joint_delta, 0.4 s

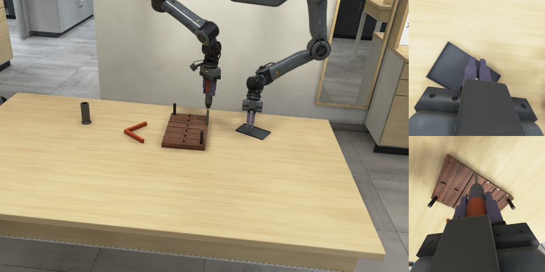R joints 66 24 -103 97 -70 -24 10, 374 -86 203, 0 1 -100, 48 88 1, 34. L joints -4 19 -65 85 45 -50 41, 309 110 45, 51 11 -86, 21 -98 0, 8. Torso joints 637. Base. Camera 1960 490 893, -82 -30 -48, -38 93 6

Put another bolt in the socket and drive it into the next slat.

R501496501491497507497466 L500498503490489509506510
